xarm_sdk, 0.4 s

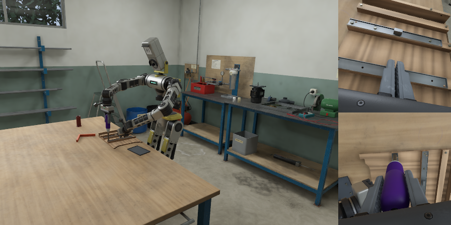R 548 52 184, 1 0 -100, 18 -98 0, 33. L 445 54 50, 0 -79 -62, -100 0 0, 3. Base. Camera 1187 1719 708, -57 -78 -25, -81 58 3
right.set_servo_cartesian([547.6, 52.2, 184.2, 179.9, -0.7, 10.1])
right.set_gripper_position(257)
left.set_servo_cartesian([444.6, 54.2, 49.5, 179.7, -51.9, -89.6])
left.set_gripper_position(21)
base.move(0.0, 0.0, 0.0)

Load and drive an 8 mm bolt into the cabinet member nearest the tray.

right.set_servo_cartesian([548.0, 52.2, 185.3, 179.8, -0.8, 10.1])
right.set_gripper_position(183)
left.set_servo_cartesian([445.7, 54.7, 46.1, 179.7, -52.0, -89.5])
left.set_gripper_position(49)
base.move(0.1, 0.0, 0.0)
